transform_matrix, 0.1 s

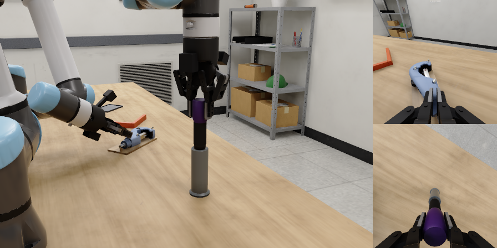R 475 -356 968, 0 0 -100, 50 -87 0, 34. L 380 -10 818, 80 29 -53, 34 -94 0, 6. Camera 148 -1066 1163, 37 89 -29, 92 -38 0
right matrix: 0.866 0.500 -0.002 0.475 0.500 -0.866 -0.003 -0.356 -0.003 0.002 -1.000 0.968; gripper: 0.034
left matrix: 0.497 0.341 0.798 0.380 0.180 -0.940 0.290 -0.010 0.849 0.000 -0.528 0.818; gripper: 0.006

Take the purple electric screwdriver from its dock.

right matrix: 0.866 0.500 -0.003 0.475 0.500 -0.866 -0.002 -0.356 -0.004 0.001 -1.000 0.971; gripper: 0.000
left matrix: 0.501 0.340 0.796 0.380 0.179 -0.940 0.290 -0.010 0.847 -0.003 -0.532 0.816; gripper: 0.008
